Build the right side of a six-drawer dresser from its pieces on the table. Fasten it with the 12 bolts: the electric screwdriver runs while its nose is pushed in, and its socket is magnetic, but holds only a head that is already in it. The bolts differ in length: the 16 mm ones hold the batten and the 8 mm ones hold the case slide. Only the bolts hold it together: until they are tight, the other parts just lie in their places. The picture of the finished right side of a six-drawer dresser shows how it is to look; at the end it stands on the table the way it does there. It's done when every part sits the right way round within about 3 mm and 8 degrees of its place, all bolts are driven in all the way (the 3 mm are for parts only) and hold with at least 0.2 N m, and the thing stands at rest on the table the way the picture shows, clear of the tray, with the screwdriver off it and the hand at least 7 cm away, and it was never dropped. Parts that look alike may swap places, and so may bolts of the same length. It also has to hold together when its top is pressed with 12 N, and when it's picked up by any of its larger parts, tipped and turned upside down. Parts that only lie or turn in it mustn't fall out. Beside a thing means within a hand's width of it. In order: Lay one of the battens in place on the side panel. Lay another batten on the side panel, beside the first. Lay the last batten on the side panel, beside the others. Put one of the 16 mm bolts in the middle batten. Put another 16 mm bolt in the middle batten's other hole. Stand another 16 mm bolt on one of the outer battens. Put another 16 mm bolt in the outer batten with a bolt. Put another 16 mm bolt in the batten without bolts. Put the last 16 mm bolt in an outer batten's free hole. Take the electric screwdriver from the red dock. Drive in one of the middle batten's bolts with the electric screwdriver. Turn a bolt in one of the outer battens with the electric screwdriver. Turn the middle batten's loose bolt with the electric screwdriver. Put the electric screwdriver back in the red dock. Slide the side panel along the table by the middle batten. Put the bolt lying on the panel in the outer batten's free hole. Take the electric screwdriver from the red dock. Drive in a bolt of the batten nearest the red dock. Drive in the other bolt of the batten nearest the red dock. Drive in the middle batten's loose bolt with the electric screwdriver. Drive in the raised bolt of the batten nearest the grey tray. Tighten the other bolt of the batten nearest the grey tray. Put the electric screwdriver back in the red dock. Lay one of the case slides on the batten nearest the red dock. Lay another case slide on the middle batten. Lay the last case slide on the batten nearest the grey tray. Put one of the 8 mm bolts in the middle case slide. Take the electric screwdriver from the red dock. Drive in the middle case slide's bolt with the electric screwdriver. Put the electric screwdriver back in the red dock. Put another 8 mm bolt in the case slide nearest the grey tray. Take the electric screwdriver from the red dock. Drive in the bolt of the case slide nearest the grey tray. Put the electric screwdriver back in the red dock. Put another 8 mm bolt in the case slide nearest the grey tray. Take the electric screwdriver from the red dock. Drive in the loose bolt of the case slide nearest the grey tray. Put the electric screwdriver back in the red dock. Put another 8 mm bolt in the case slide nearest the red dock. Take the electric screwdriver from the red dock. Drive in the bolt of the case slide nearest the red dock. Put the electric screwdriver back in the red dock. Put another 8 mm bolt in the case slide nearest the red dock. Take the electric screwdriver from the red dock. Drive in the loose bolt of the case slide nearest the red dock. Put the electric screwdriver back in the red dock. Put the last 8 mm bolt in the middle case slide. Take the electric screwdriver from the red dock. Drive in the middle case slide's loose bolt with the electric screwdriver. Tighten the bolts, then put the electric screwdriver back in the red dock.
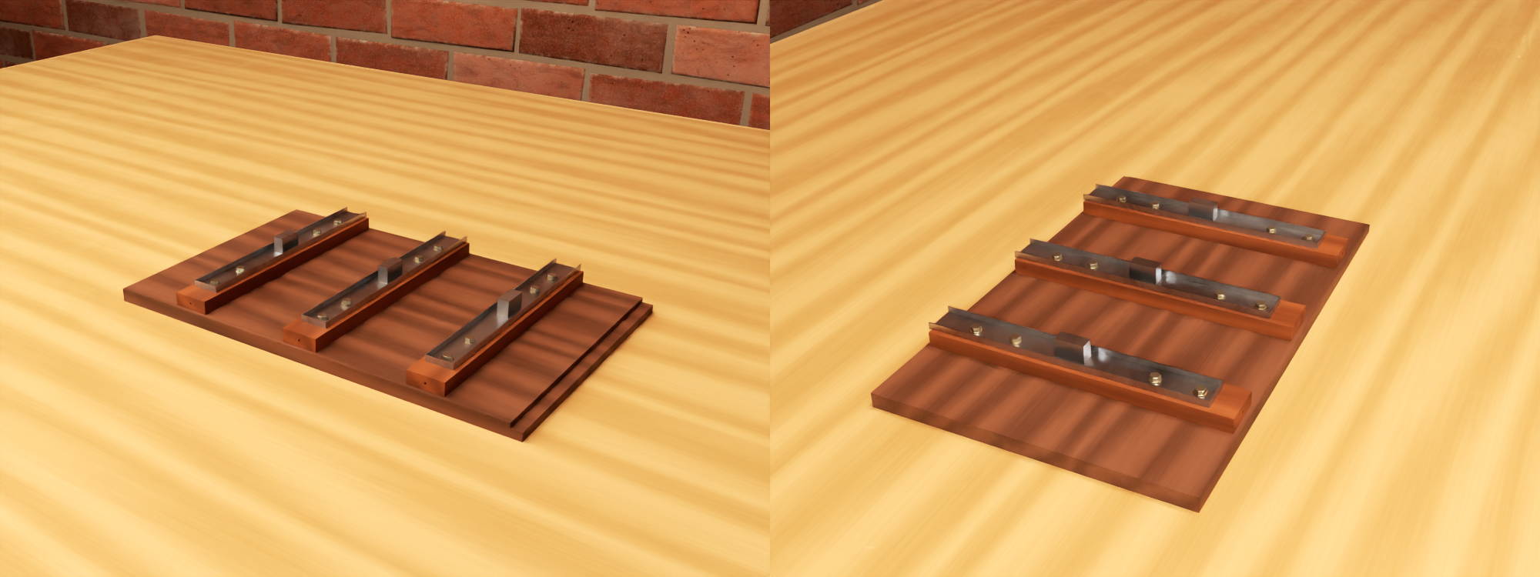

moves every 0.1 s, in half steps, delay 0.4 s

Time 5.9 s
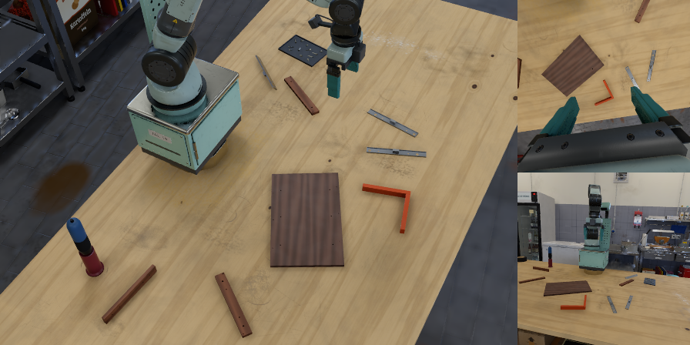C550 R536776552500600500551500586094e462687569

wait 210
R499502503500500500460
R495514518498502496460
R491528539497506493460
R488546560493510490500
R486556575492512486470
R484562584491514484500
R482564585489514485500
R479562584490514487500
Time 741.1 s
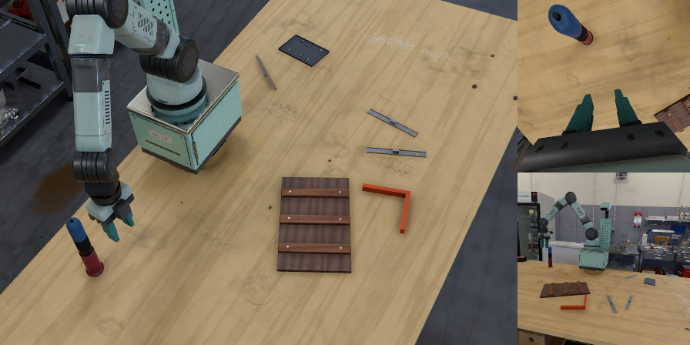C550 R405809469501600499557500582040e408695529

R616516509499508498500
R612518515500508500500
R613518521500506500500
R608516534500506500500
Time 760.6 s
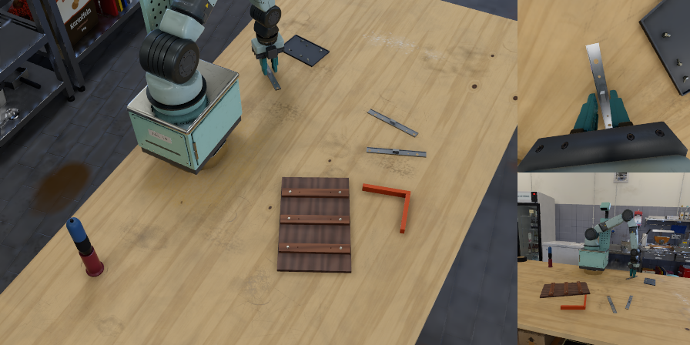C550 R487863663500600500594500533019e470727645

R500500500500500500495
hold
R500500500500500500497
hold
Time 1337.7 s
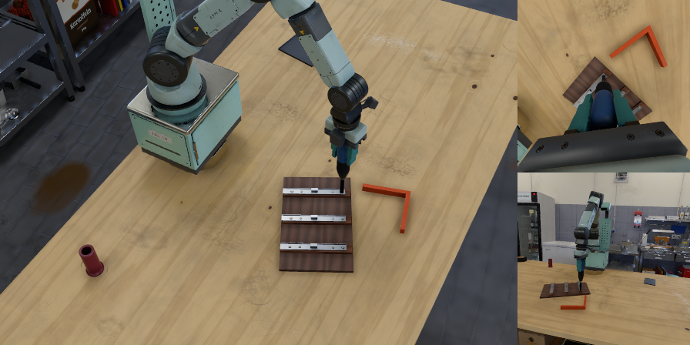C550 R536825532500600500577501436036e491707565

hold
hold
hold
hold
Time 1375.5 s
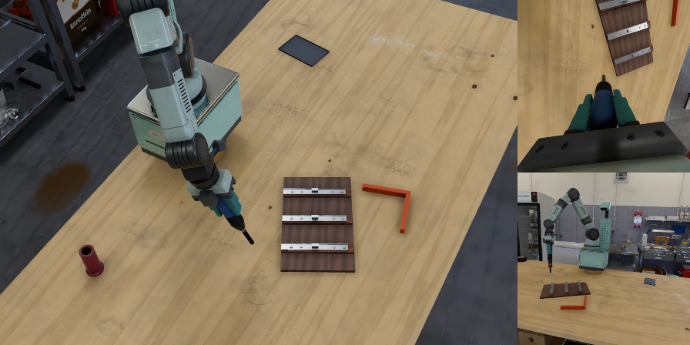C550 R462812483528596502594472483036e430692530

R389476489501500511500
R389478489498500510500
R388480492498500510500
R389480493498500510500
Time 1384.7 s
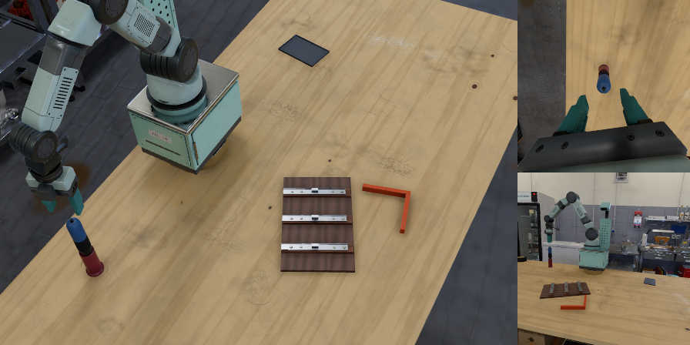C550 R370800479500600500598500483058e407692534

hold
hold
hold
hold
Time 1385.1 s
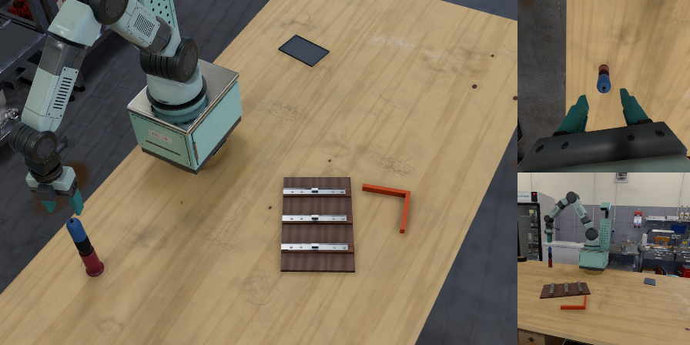C550 R370800479500600500598500483058e407693534

hold
hold
hold
hold
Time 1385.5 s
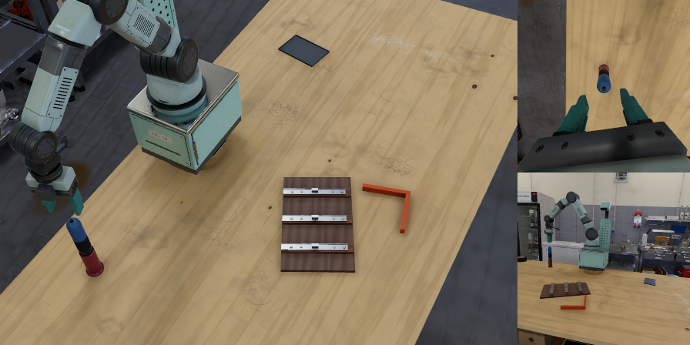C550 R370800479500600500598500483058e407693534

done
